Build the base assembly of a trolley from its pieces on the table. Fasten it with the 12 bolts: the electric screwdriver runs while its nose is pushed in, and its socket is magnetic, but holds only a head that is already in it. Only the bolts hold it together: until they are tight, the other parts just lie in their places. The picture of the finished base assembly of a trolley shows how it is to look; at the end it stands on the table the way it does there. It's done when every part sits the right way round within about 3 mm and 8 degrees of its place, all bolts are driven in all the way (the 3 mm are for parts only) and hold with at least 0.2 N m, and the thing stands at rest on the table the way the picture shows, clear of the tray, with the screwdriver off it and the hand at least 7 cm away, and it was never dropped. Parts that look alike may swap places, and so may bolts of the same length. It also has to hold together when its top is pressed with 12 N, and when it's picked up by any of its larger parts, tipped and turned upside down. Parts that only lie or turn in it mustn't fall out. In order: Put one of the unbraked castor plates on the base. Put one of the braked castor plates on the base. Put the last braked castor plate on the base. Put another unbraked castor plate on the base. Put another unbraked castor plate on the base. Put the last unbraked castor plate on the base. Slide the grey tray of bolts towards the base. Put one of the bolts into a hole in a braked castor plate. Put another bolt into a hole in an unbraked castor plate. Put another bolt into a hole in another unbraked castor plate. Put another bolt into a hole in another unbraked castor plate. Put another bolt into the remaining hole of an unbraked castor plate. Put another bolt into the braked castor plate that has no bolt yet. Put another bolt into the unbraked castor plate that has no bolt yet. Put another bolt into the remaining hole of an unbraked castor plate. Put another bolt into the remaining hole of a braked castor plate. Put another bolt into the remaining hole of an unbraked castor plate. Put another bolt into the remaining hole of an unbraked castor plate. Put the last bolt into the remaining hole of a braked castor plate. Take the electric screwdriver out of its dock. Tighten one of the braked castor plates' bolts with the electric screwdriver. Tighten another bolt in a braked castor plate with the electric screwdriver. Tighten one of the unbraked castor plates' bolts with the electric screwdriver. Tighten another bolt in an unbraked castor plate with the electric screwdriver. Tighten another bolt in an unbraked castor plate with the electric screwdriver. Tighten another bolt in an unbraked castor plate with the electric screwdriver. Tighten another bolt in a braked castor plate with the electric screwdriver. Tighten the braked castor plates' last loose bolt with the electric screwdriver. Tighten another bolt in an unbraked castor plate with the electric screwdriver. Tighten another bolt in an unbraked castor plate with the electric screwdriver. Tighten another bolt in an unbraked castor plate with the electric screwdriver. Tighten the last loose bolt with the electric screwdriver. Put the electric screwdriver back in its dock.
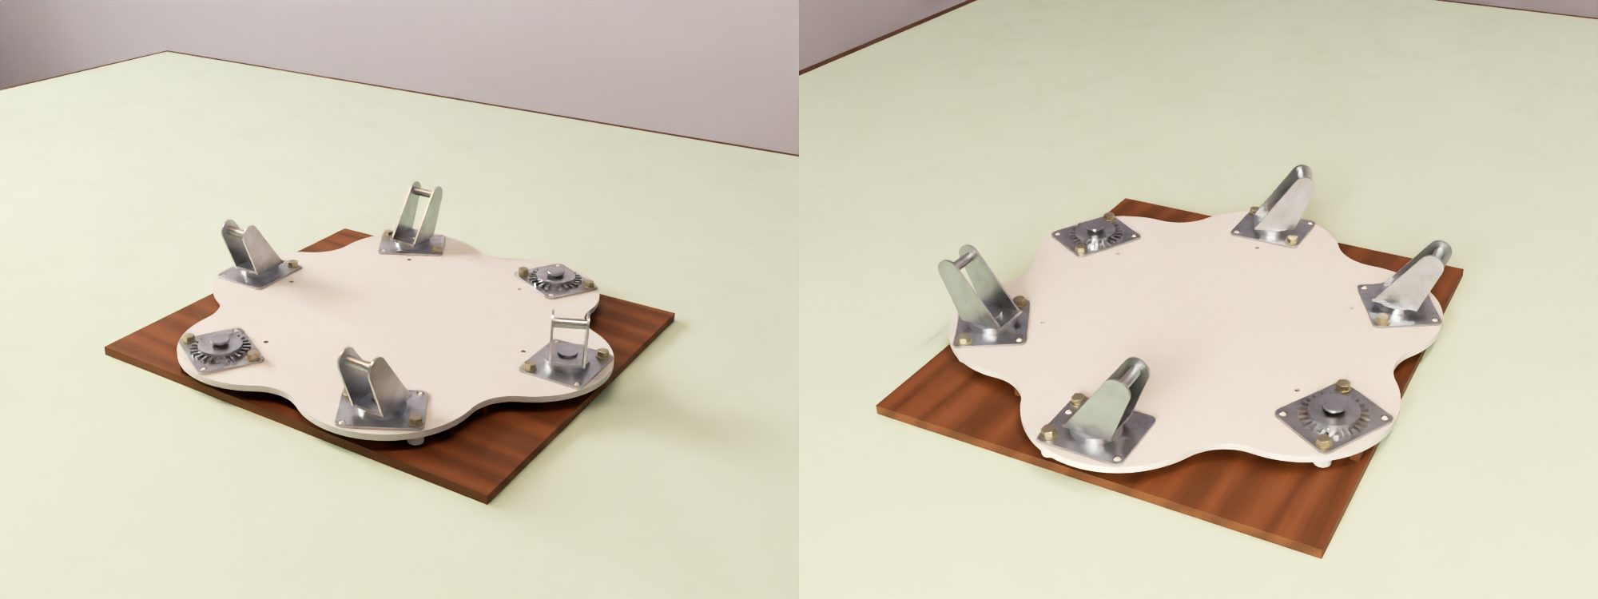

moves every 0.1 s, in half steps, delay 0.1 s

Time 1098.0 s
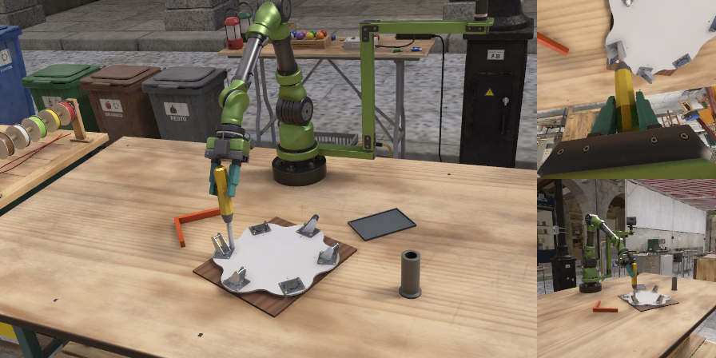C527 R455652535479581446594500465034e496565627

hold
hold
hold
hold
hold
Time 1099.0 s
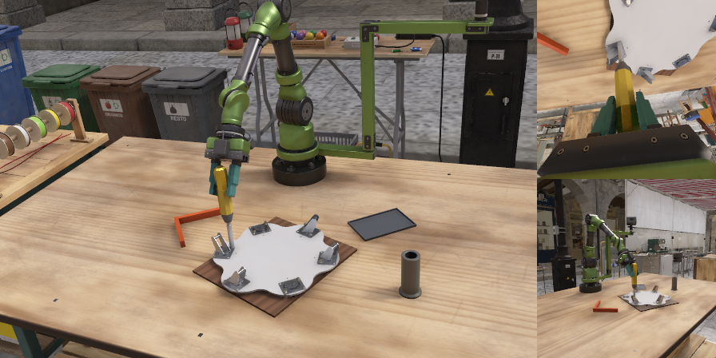C527 R455652535479581446594500465034e496565626

hold
hold
hold
hold
hold
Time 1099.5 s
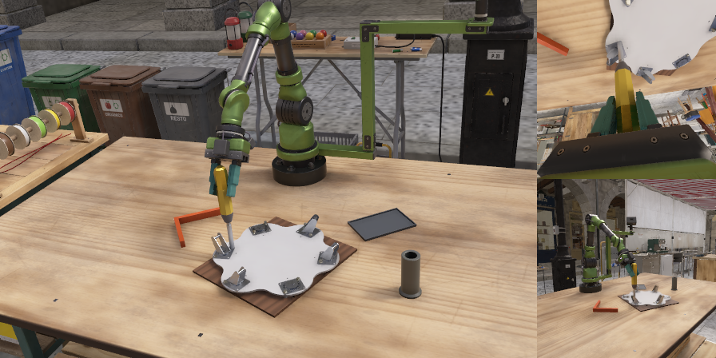C527 R455652535479581446594500465034e496565626

hold
hold
hold
hold
hold
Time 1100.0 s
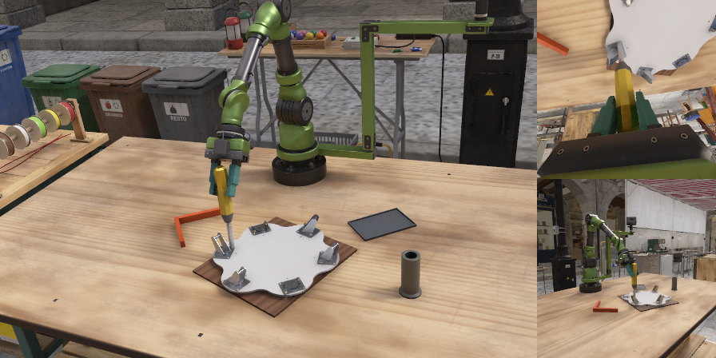C527 R455652535479581446594500465034e496565626

hold
hold
hold
hold
hold
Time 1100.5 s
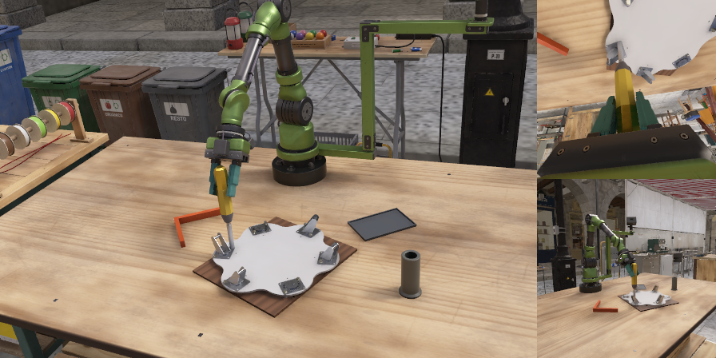C527 R455652535479581446594500465034e496565626

hold
hold
R499506502
R499502502
R497494501
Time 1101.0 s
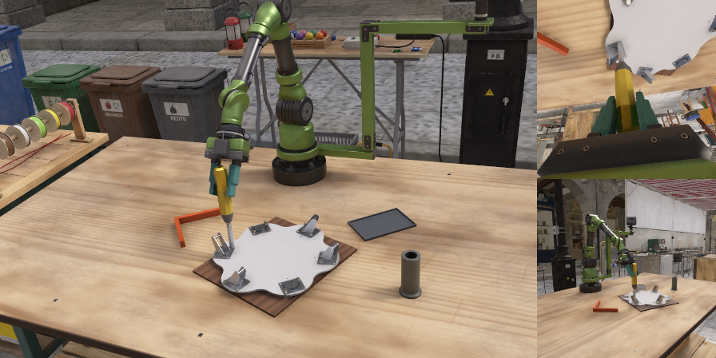C527 R455652535479581446594500465034e496565627

R497484503
R494476515
R490466531
R495472545500498500500
R501482558500496500500
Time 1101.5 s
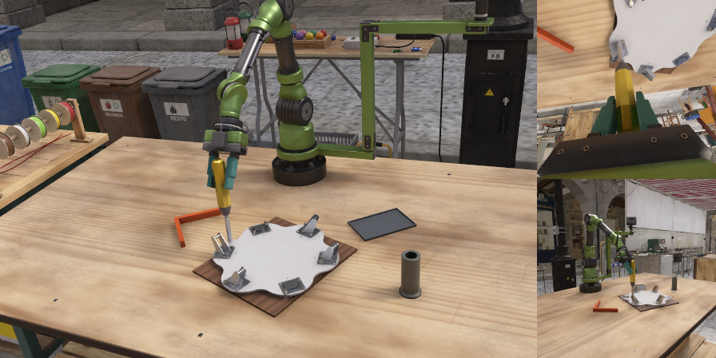C527 R454646540479581446594500465034e500564633

R521492556500496500500
R544496541500496500500
R556500522
R557504503500498500500
R545504494
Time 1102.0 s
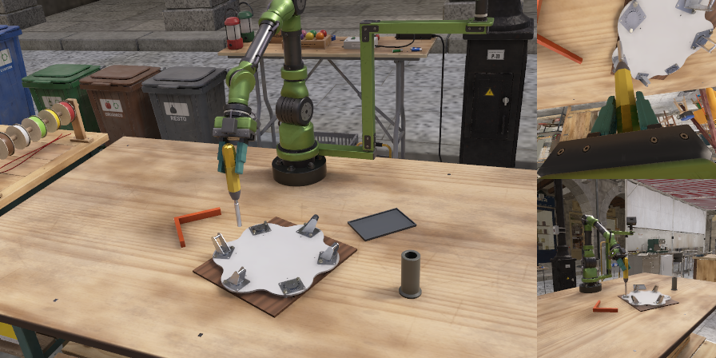C527 R463645550481581445595500467034e508563643

R530504495500498500500
R514502497
hold
hold
hold
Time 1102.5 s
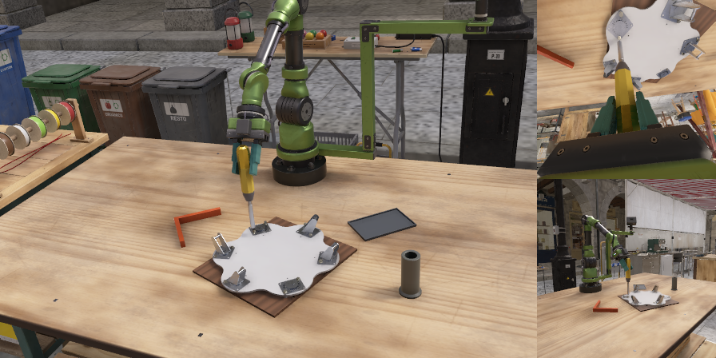C527 R468646549482581445595500469034e509563643

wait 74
R500500500
R499506502
R499510502
R500510500
R498508499
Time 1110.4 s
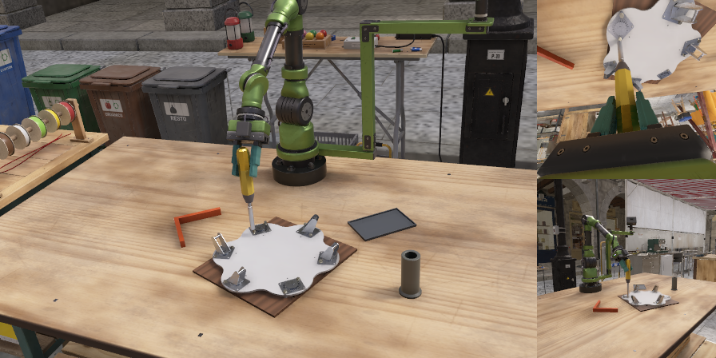C527 R468648549482581445595500469034e508563642

R500506500
R500504500
R500502500
R498502499
hold
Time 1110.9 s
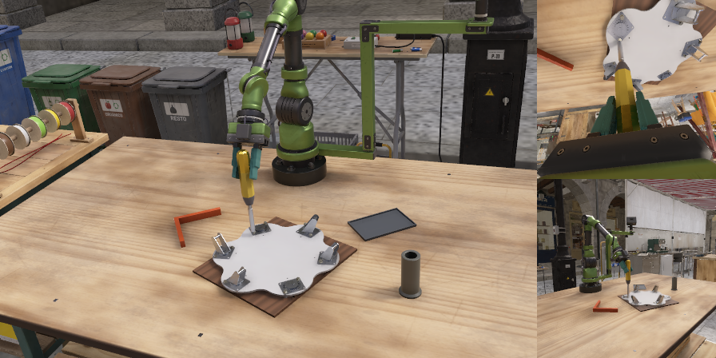C527 R468649549482581445595500469034e507563642

R497504497
R495502496
hold
R496502499
hold
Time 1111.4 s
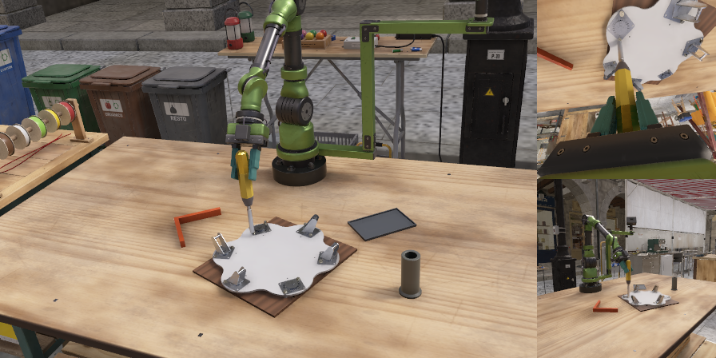C527 R467649548482581445595500469034e507563641

R498502499
R498500499
R498498499
R499494502
R506490507
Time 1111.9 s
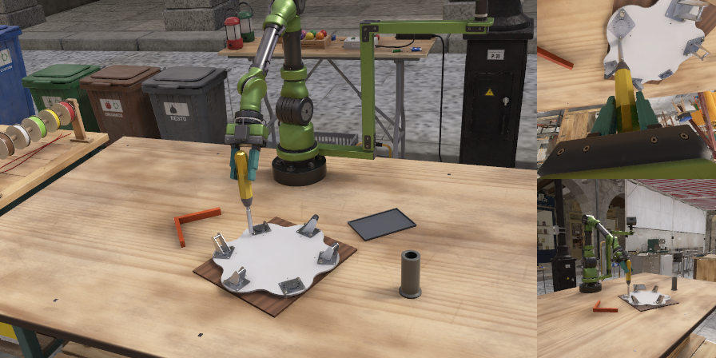C527 R467649548482581445595500469034e506563641

R510486508
R507484505
R502486501
hold
hold
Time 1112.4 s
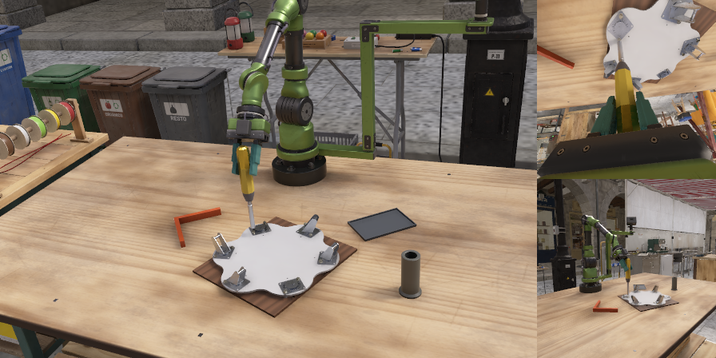C527 R468646549482581445595500469034e508563643

hold
hold
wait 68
R499504502
R497512501
R498518499
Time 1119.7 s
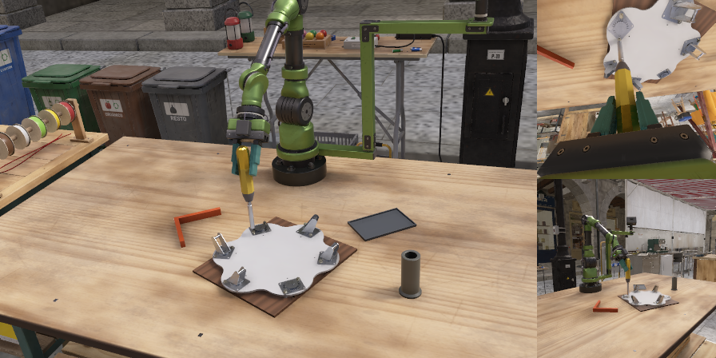C527 R468648549482581445595500469034e508563643

R500518500
R502514501
hold
hold
R502508501
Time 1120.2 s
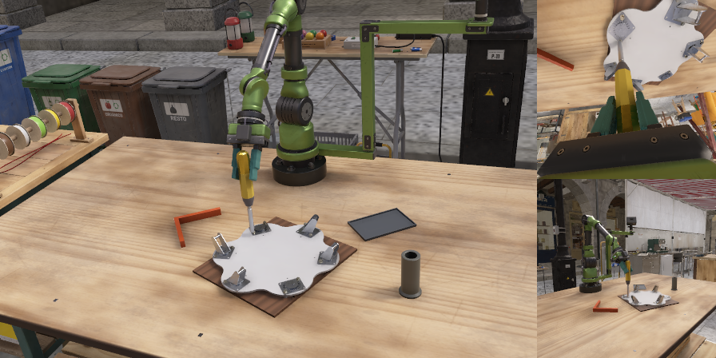C527 R468650549481581445595501469034e507563642

hold
hold
hold
hold
hold
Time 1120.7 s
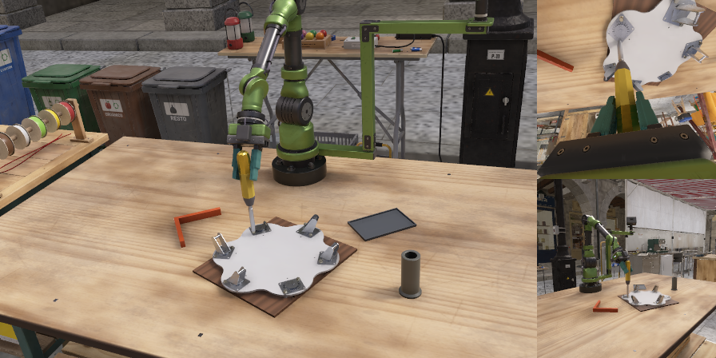C527 R468650549482581445595500469034e507563641

hold
R500508504
hold
R499508502
hold
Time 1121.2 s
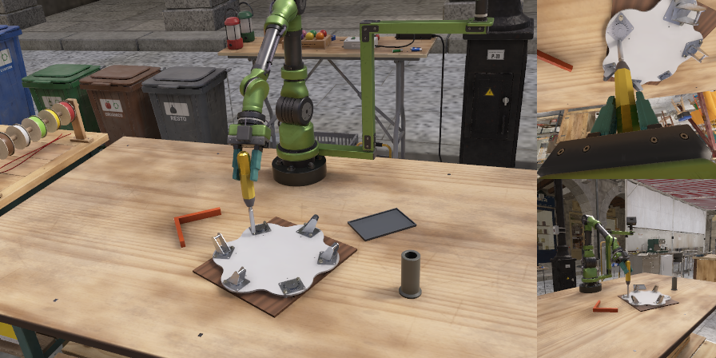C527 R468650549482581444595500469034e507563641

R499508502
hold
hold
R499508502
hold
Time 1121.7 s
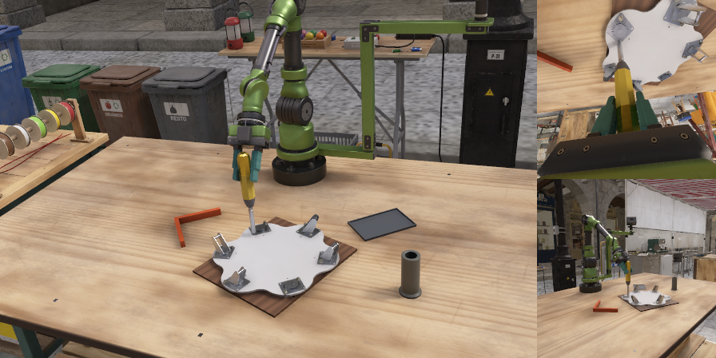C527 R468651549482581444595500469034e507563641

R499508504
hold
hold
R499508502
hold
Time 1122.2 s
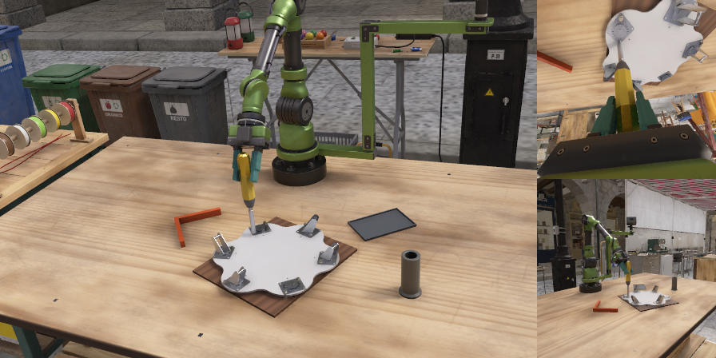C527 R468651549482581444595499469034e507563641

hold
R499508502
hold
hold
R499508504
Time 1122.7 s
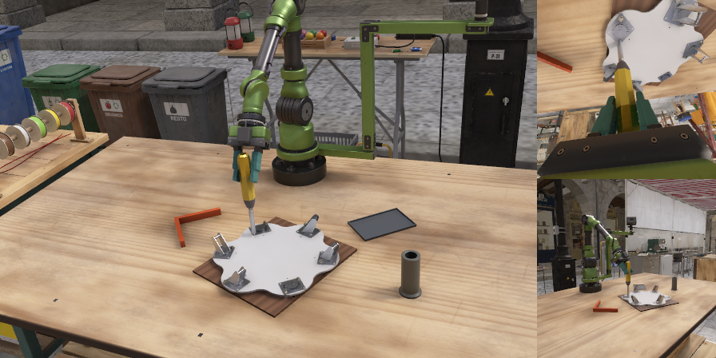C527 R468651549482581444595500469034e506563641

hold
hold
R499508502
hold
hold
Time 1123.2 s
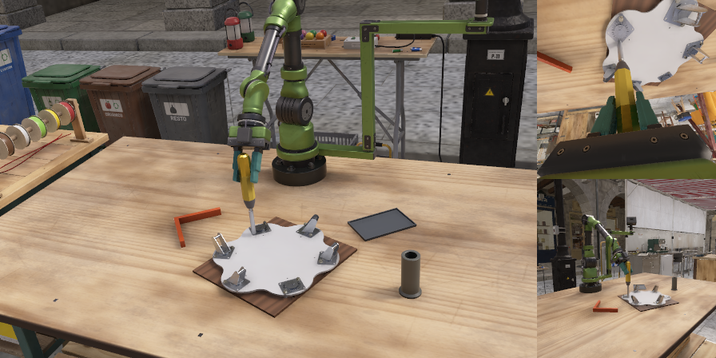C527 R468651549482581444595500469034e506563641

hold
hold
hold
hold
hold
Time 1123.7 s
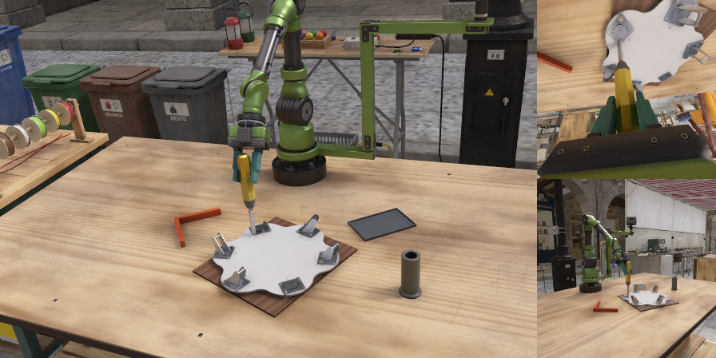C527 R468651549482581444595500469034e506563641

hold
Re485500500
hold
R499508504
hold
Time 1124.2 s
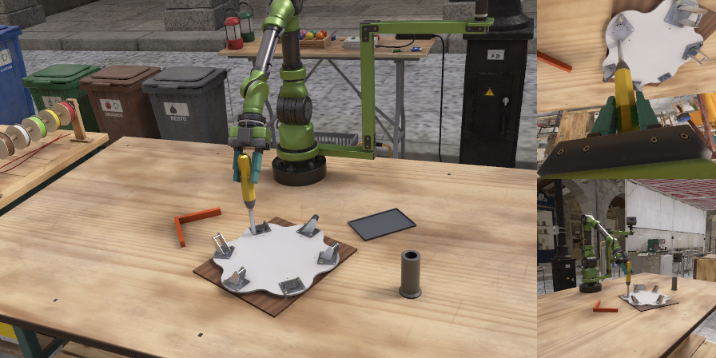C527 R468652549482581444595500469034e505563641

R499510504
hold
hold
hold
hold
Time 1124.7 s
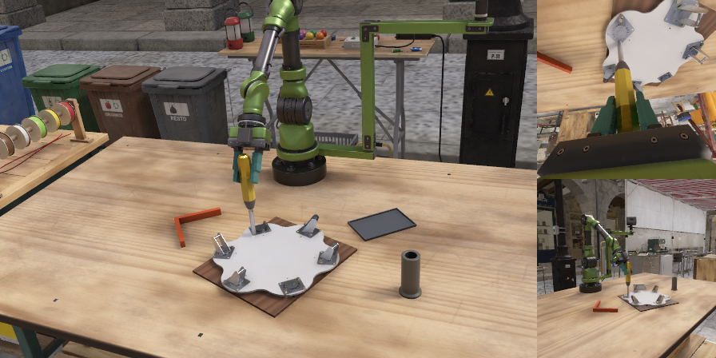C527 R468652549482581444595500469034e505563641

hold
hold
hold
hold
hold
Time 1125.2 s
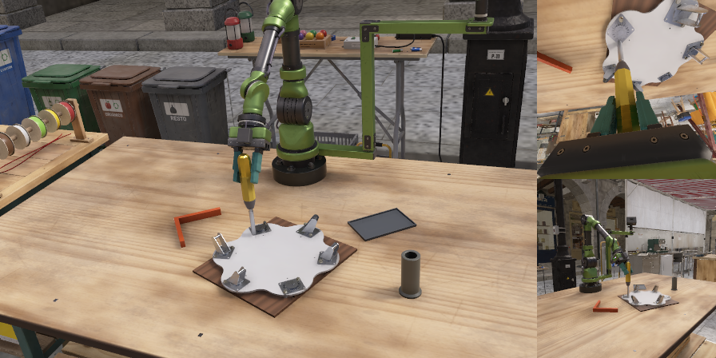C527 R468652549482581444595500469034e505563641

hold
hold
hold
hold
hold
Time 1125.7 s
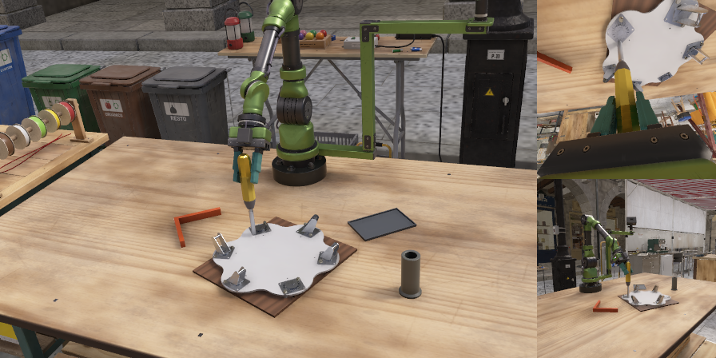C527 R468652549482581444595500469034e505563641

hold
hold
hold
hold
hold
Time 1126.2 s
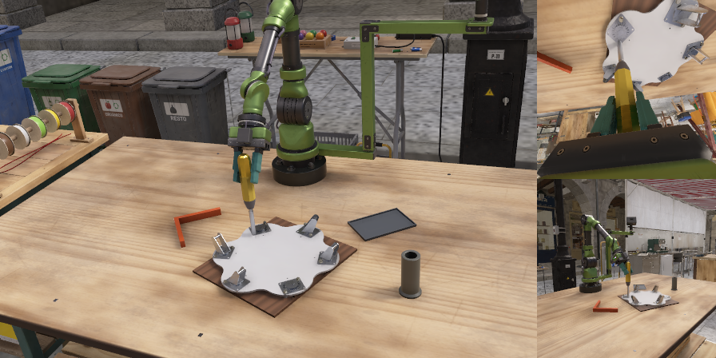C527 R468652549482581444595500469034e505563641

hold
hold
hold
hold
hold
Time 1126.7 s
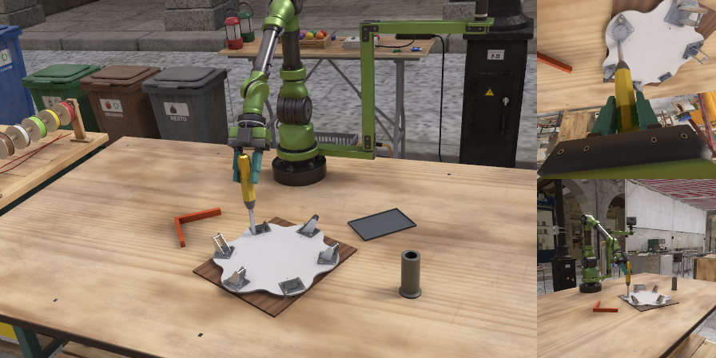C527 R468652549482581444595500469034e505563641

hold
hold
hold
hold
hold
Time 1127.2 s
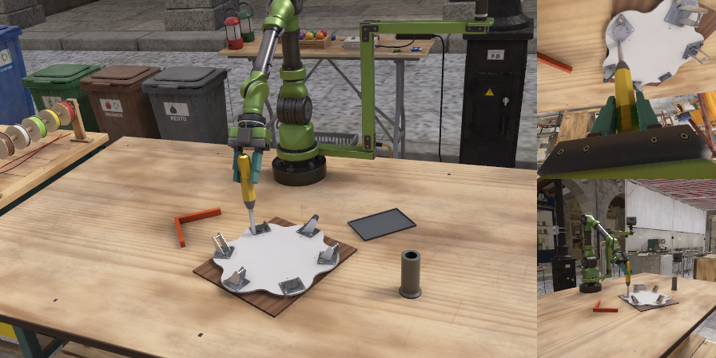C527 R468652549482581444595500469034e505563641

hold
hold
hold
hold
hold
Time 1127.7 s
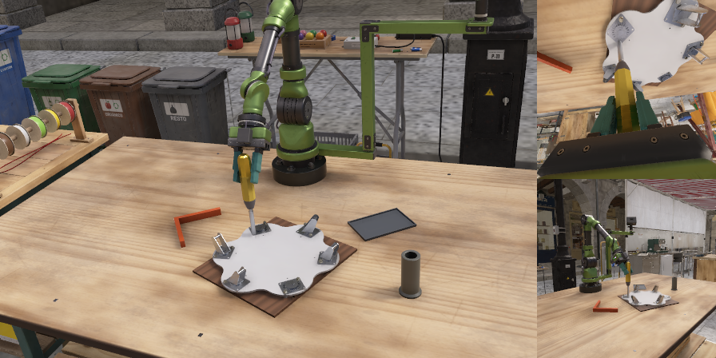C527 R468652549482581444595500469034e505563641

hold
hold
hold
hold
hold
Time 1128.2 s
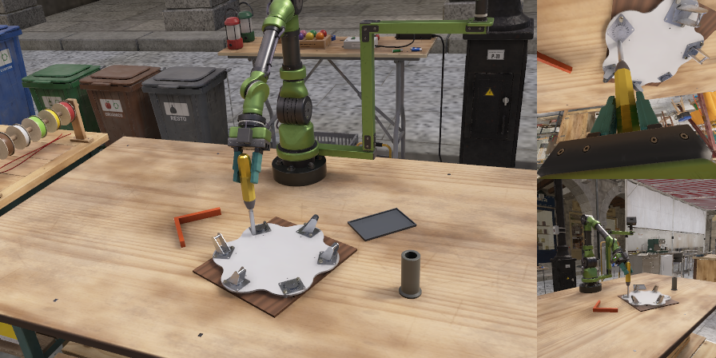C527 R468652549482581444595500469034e505563641

hold
hold
hold
hold
hold
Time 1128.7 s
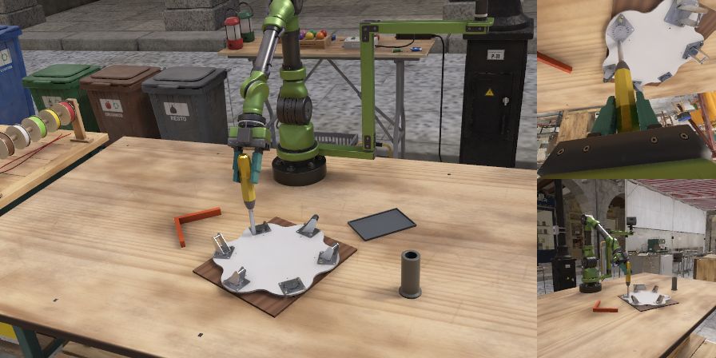C527 R468652549482581444595500469034e505563641

hold
hold
hold
hold
hold
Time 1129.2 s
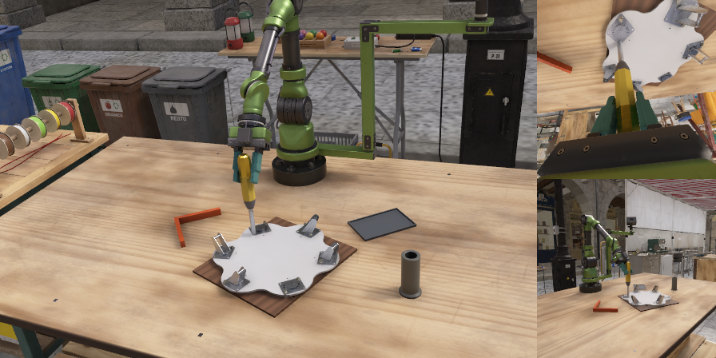C527 R468652549482581444595500469034e505563641

hold
hold
hold
hold
hold
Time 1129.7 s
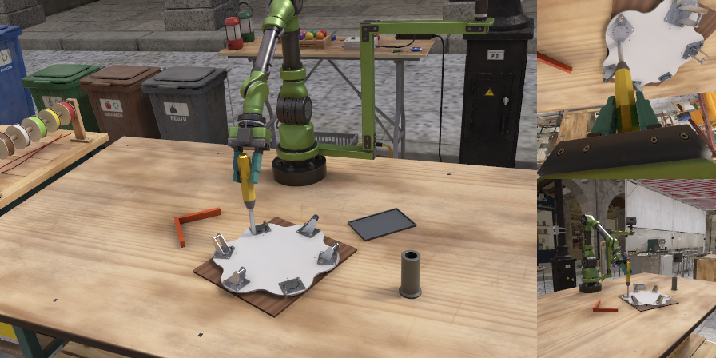C527 R468652549482581444595500469034e505563641

hold
hold
hold
hold
hold
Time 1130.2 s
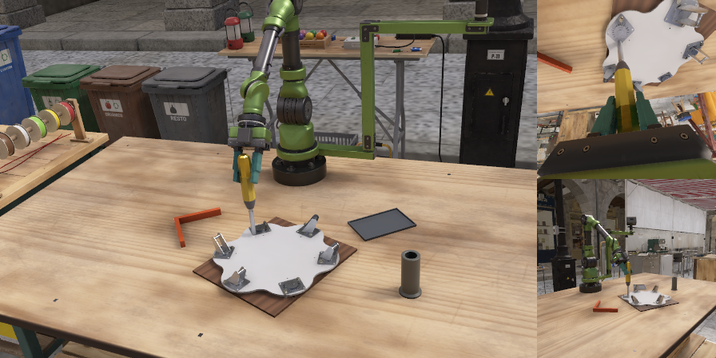C527 R468652549482581444595500469034e505563641

hold
hold
hold
hold
hold
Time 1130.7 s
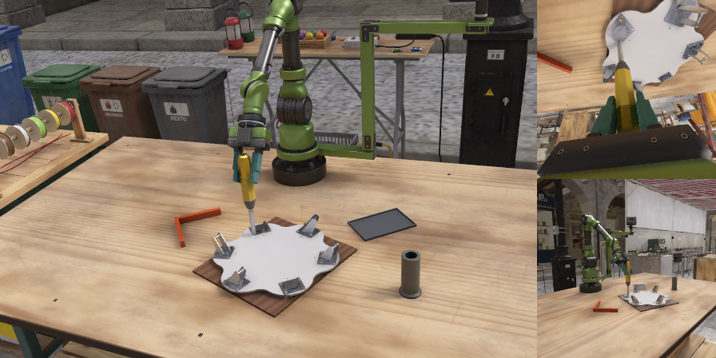C527 R468652549482581444595500469034e505563641

hold
hold
hold
hold
hold
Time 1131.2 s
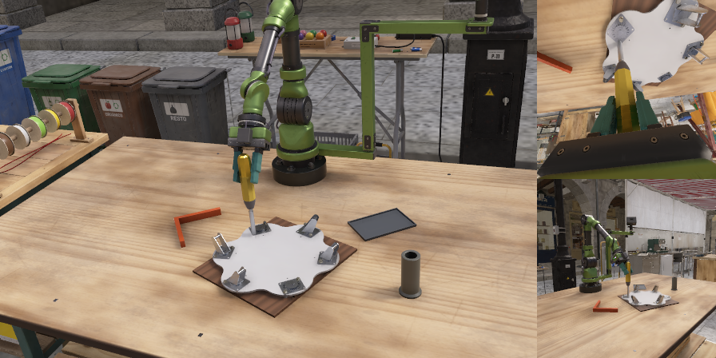C527 R468652549482581444595500469034e505563641

R497506501
R497502501
R497496503
R496486505
R494476510
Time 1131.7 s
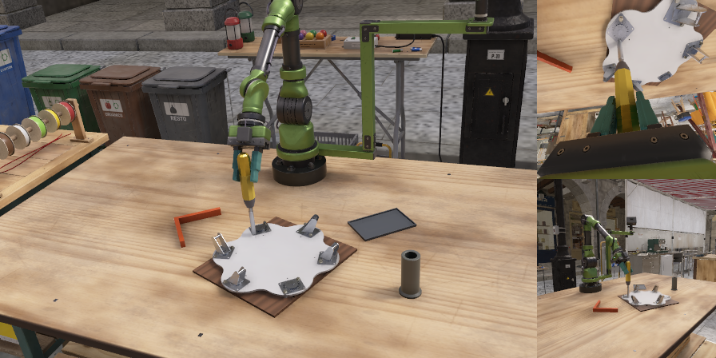C527 R468651549482581444595499469034e505563642

R488466519504498501500
R490474531
R495484539
R507492542500498500500
R523496535500496500500
